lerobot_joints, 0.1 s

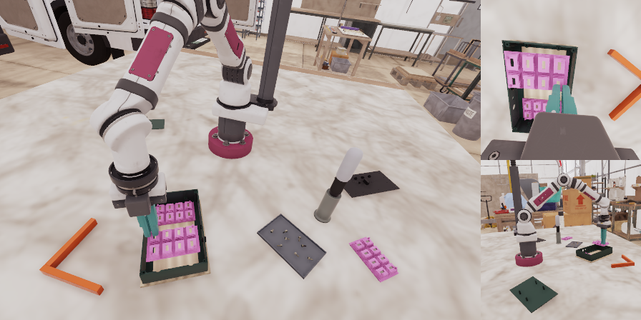R joints 5 46 81 -17 63 -49, 474 -42 853, -1 0 -100, 46 -89 -1, 3. Camera 697 155 1258, -78 -12 -62, -23 97 10
{"j1.pos": 5.1, "j2.pos": 45.5, "j3.pos": 81.0, "j4.pos": -17.0, "j5.pos": 63.0, "j6.pos": -49.3, "grip.pos": 3}

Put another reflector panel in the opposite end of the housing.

{"j1.pos": 5.1, "j2.pos": 45.7, "j3.pos": 81.1, "j4.pos": -16.8, "j5.pos": 62.7, "j6.pos": -49.2, "grip.pos": 0}
